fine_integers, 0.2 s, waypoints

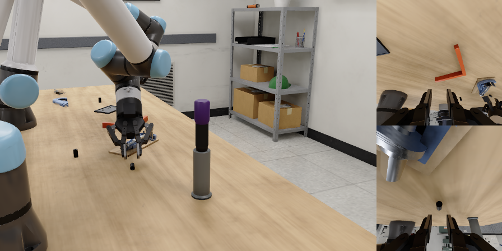R 370 -123 808, -16 -72 -67, 98 -22 0, 28. L 491 334 896, -49 -29 -82, 50 -87 1, 28. Camera 148 -1066 1163, 37 89 -29, 92 -38 0
36975,-12299,80833,19442,15512,-8597,2806,49050,33409,89568,27576,7333,-8661,2832

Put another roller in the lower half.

36975,-12300,80233,19474,15387,-8454,2805,49127,33328,89500,27575,7336,-8660,2832
